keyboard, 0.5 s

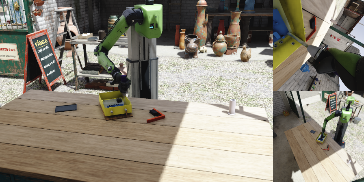R -112 637 1649, -19 15 -97, 97 18 -16, 0, tips 36 65 102, 19 35 72, 6 34 71, -9 30 67. Base. Camera 1590, -1 37 93, 100 3 0

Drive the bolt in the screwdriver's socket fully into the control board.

> a2 f7 s3 e1
